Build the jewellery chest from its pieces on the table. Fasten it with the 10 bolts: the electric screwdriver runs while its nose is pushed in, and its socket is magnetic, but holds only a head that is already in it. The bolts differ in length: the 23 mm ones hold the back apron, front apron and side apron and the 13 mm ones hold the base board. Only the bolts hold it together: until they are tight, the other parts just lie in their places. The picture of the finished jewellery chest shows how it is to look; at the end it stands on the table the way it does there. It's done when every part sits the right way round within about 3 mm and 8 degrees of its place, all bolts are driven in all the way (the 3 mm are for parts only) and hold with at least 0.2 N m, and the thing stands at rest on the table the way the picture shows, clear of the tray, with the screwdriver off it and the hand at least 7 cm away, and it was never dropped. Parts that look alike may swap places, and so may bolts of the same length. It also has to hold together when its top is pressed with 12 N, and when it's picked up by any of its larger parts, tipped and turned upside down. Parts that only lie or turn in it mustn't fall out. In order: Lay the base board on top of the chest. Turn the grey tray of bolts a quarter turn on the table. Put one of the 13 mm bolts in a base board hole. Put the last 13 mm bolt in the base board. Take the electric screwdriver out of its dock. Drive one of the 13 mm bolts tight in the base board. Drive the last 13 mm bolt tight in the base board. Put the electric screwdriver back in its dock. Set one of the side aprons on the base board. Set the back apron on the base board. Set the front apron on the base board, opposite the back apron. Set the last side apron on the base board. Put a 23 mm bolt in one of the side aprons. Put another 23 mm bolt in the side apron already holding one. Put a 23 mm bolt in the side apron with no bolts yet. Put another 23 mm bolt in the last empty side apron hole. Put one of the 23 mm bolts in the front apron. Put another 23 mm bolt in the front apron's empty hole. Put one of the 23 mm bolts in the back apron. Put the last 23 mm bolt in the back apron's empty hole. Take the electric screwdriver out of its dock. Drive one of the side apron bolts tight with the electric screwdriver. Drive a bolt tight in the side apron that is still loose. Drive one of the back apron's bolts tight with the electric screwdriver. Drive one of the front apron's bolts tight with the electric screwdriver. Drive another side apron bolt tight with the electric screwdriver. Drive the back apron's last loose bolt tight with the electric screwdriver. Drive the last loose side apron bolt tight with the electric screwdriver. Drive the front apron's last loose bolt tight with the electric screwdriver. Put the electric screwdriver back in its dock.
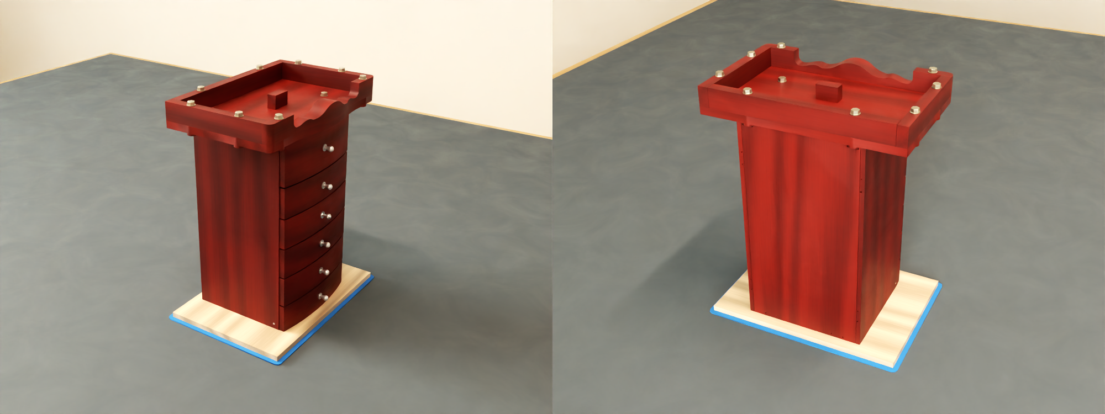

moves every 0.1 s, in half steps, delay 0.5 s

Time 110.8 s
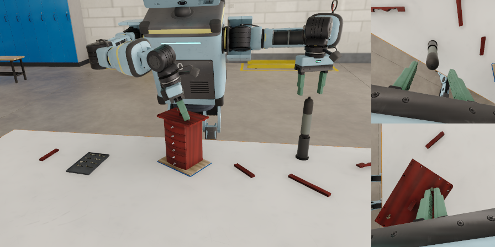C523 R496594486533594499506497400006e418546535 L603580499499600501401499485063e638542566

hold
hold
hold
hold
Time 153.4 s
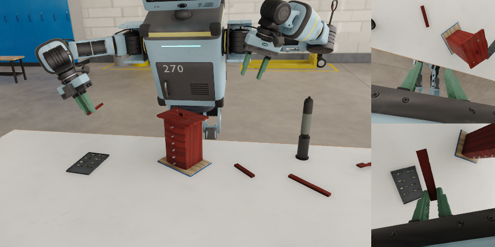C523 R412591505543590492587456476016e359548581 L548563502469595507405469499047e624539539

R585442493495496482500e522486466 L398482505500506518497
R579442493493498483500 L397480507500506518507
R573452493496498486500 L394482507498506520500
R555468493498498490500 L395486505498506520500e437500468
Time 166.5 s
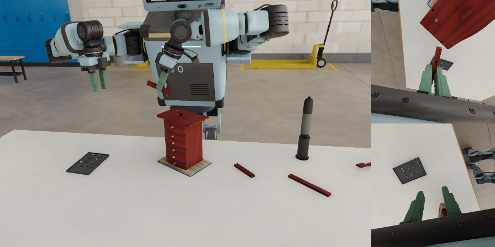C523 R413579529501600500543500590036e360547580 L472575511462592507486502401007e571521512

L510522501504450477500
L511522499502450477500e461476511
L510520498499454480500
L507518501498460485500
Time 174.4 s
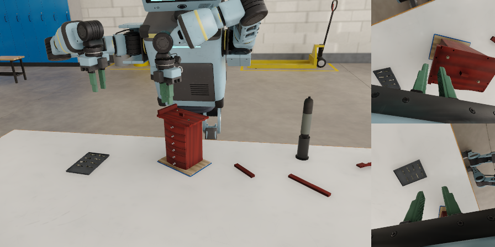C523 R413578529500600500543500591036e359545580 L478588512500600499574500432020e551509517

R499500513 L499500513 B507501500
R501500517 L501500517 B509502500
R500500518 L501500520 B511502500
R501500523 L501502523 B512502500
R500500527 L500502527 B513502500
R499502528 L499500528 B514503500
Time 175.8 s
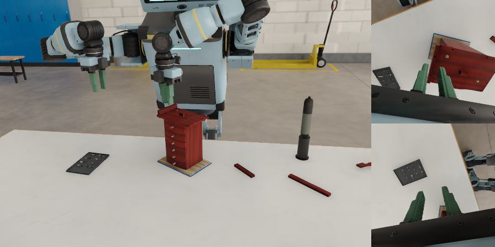C523 R413578529500600500542500591036e356545575 L479588511500600499574500432020e551506506

R500500506 L500500506 B503500500
hold
hold
hold
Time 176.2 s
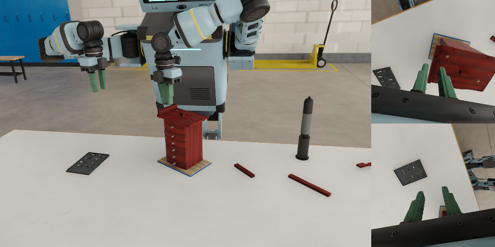C523 R413578529500600500542500591036e355545574 L478588511500600499574500432020e549504502

hold
hold
hold
hold
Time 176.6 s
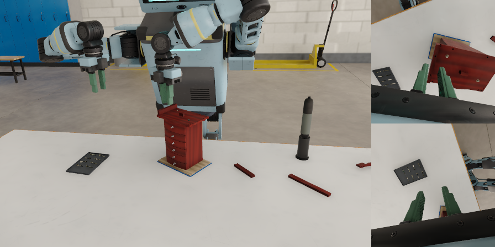C523 R413578528500600500542500591036e354545573 L478588511500600499574500432020e549504501

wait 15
L505494494500498500500
L513486485500496500500
L528478474500490500504
L545472462500484500500
L558470450500478500500
L568472440500474500500
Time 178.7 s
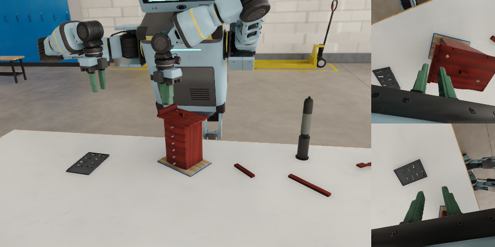C523 R413578528500600500542500591036e354545573 L479588511500600499574500432020e549504501

L573480434500472500500
L572490433500472500500
L569502433501474499500
L567512431501474499500
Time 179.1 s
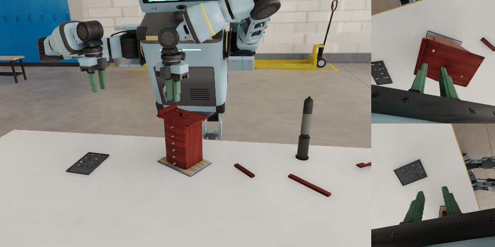C523 R413578528500600500542500591036e354545573 L486583504500600499580500440024e557503501

L570520434499472499505
L573526434499472499500e555538499
L572532435500472500500e554550497
L572538438500472500500
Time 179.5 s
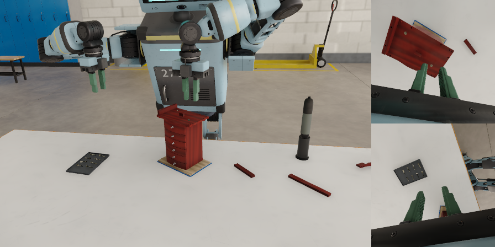C523 R413578528500600500542500591036e354545573 L502579490499600500591500458024e574504502

L569542441499474499500
L564542441499474499500
L562548443500472500500
L565548440500472500500
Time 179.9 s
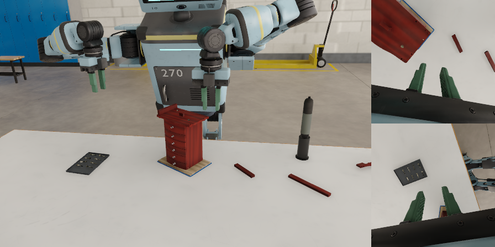C523 R413578528500600500542500591036e354545573 L518584475500600500598500478029e586510502

L565548440500472500505
L561550442499472499500
L558554445499474499500
L555558445500474500500
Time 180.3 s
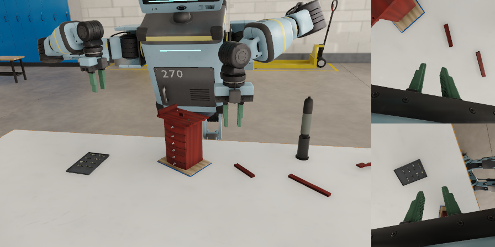C523 R413578529500600500542500591036e354545573 L533594462500600500600500499029e595519503

L557558443500472500500
L558556442499472499500
L558558442497472500500
L554562443497474500500
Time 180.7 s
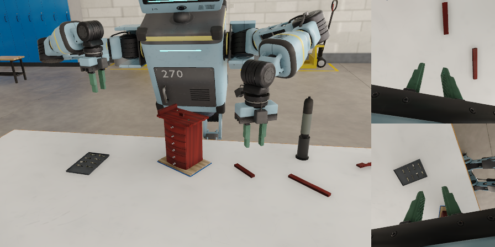C523 R413578528500600500542500591036e354545573 L547605449500600500598500520034e598526502

L550560448499476499505
L547554454500478500500
L536544463500482500500
L523532475497490500497
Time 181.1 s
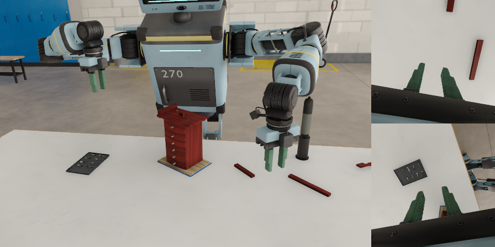C523 R413578528500600500542500591036e354545573 L560618437500600501591499541034e597535499

L509518487497496500500
L504506496
hold
hold
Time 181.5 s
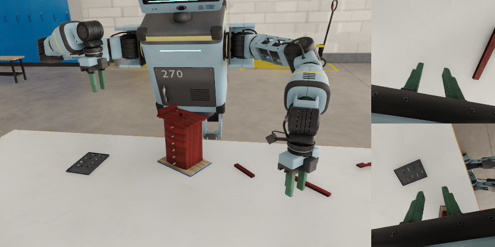C523 R413578528500600500542500591036e354545573 L572630426500600501582499557039e591547495

hold
hold
hold
hold
hold
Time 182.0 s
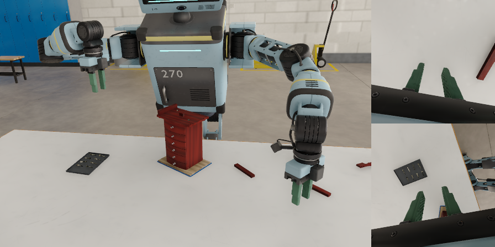C523 R413578528500600500542500591036e354545573 L574634423500600500581500559036e588552494

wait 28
L501500501
L509498511
L522496523
L541494535
L556494545
L565496553
L571500559
L565506556
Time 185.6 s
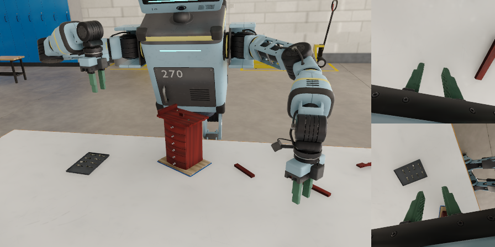C523 R413579528500600500542500591036e354545573 L575633425500600500581500559036e589551494

L555514547
L536524532
L516528515
L503528506
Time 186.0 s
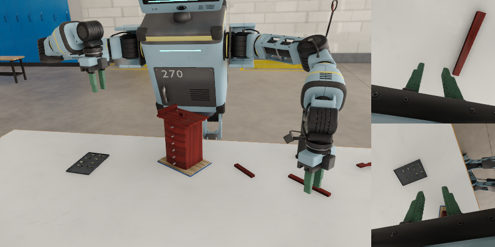C523 R413578528500600500542500591036e354545573 L588633436500600500581500559036e604546502

L499524504
L499522501
L499520499
L499512499
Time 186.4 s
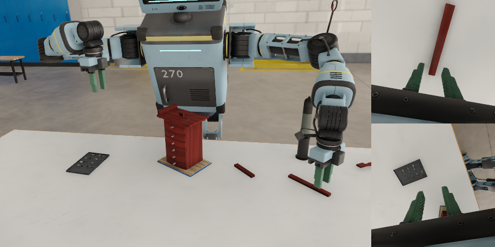C523 R413578529500600500542500591036e354545573 L598636445500600500581500559036e615546511

L499504499
hold
L500500500500500500464
hold
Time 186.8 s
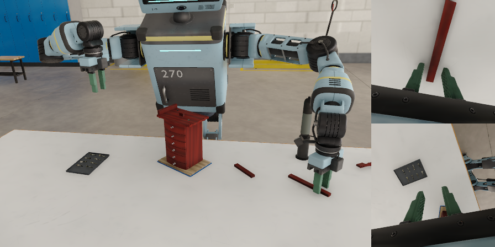C523 R413578528500600500542500591036e354545573 L598642445500600500581500559036e614549510

hold
hold
hold
hold
hold
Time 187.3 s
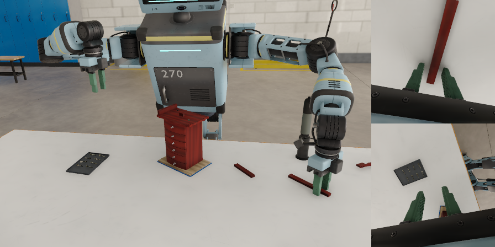C523 R413578528500600500542500591036e354545573 L598643445500600500581500559036e614550510

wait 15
R507496495499496499500 L500492500
R522490488498492496500 L500478500
R541486478500482492500 L496462502
R557482470496468486500 L486450504502504504500
R572476462493456483500e524494444 L469442507502510510500
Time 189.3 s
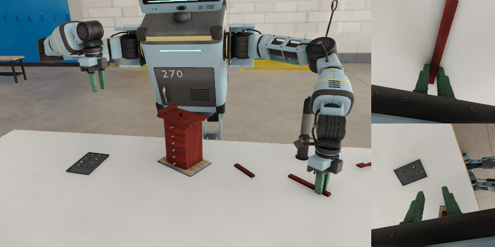C523 R413578528500600500542500591036e354545573 L598643445500600500581500559016e614550510

R581472455490452481500 L448436513504516514500e512480514
R585470450488452481500e535498434 L434432516502518518500
R581472452486452479500 L428438524504520520500
R578466452483450480500 L420428517500522521500
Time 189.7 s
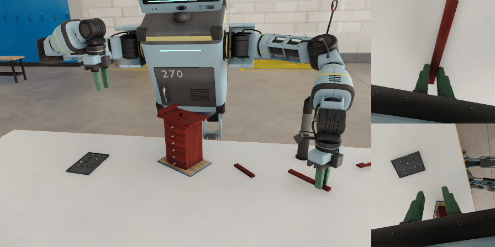C523 R419576525505600499532499595036e356545568 L597637445500600500581500559016e615547511

R574472456482450481500 L419438521503520521500
R576466455479452481500 L419432518500520521500
R577468454478454483500e541502451 L419438521500520521500
R580470453476456481500 L418438523500520521500
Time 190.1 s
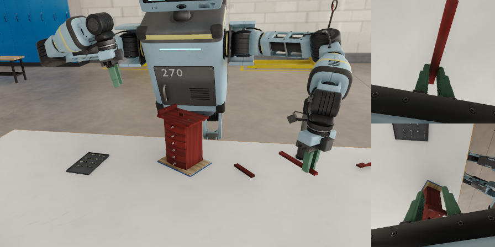C523 R437569515520598496496505600036e363545554 L585622448488599502587509549016e618542514

R583472453474456482500 L416436524500520521500
R584472452471456482500 L415434523497520521500
R584472452469456483500 L416434521496518523500
R583472453468458485500 L416434521496518523500e487482491
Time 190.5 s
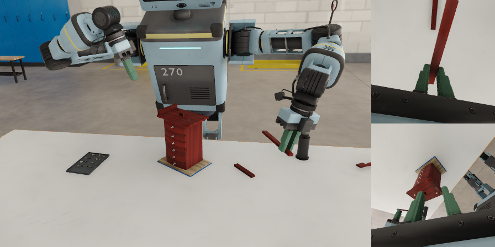C523 R454563505536593493462521590036e372546542 L567608452474596505591523534016e618538515

R583474456467460483500 L416436521494518522500
R581478458465462485500 L416436519494518522500
R579486458467464486500 L418438523494518522500
R570496464471472487500 L420434523493518523500
